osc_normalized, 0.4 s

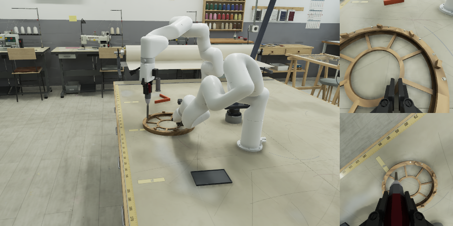R 534 -1 226, 1 -2 -100, -56 -83 1, 32. L 356 45 34, 0 -71 -70, -100 0 -1, 7. Camera 728 1462 645, -20 -91 -35, -98 21 2

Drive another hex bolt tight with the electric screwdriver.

[-0.034, 0.343, -0.018, 0.000, 0.000, 0.000, 1.00, 0.000, 0.000, 0.000, 0.000, 0.000, 0.000, 0.81]
